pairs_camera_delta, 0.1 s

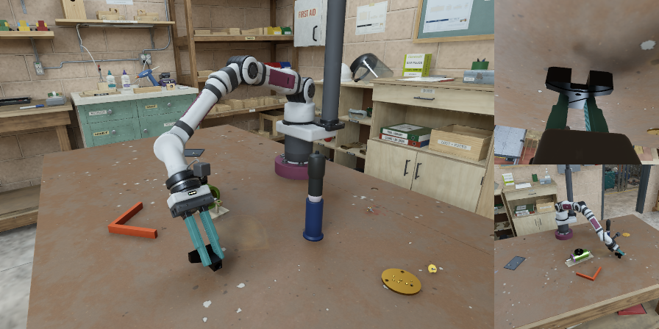R -67 178 572, 40 89 -24, 79 -20 59, 18. Camera 408, -3 -94 -35

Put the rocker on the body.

position x=+6 y=-16 z=+31 rotation rx=+0.4 ry=-0.8 rz=-1.0 grip=-18
